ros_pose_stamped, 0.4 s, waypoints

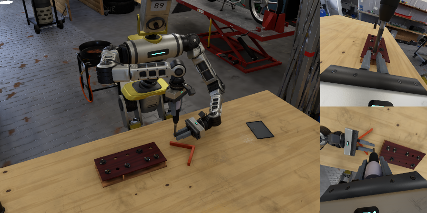R 443 -63 1035, 1 0 -100, 50 -87 0, 34. L 442 -51 886, 0 -98 -19, -100 0 0, 17. Base. Camera 1428 -606 1794, -76 36 -55, 42 91 0
right_pose: {position: {x: 0.4427, y: -0.0627, z: 1.0350}, orientation: {x: 0.966, y: 0.257, z: 0.005, w: 0.000}}
right_gripper: {position: 0.0340}
left_pose: {position: {x: 0.4424, y: -0.0512, z: 0.8858}, orientation: {x: 0.546, y: -0.543, z: 0.451, w: 0.451}}
left_gripper: {position: 0.0171}
base: {forward: 0.0000, left: 0.0000, turn_left: 0.000}

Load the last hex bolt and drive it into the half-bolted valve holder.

right_pose: {position: {x: 0.4402, y: -0.0659, z: 1.0362}, orientation: {x: 0.966, y: 0.257, z: 0.006, w: 0.001}}
right_gripper: {position: 0.0246}
left_pose: {position: {x: 0.4401, y: -0.0207, z: 0.8882}, orientation: {x: 0.562, y: -0.536, z: 0.436, w: 0.454}}
base: {forward: 0.0001, left: 0.0000, turn_left: 0.000}
